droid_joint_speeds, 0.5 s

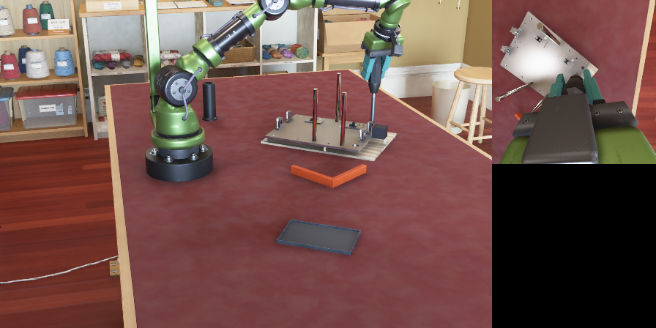R joints -12 51 -26 49 -102 -110 108, 551 97 187, -5 38 -92, 99 15 1, 37. Camera -162 -1522 617, 20 91 -37, 98 -22 -1

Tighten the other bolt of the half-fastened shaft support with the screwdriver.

[0.00, 0.00, 0.00, 0.00, 0.00, 0.00, 0.00, 0.78]
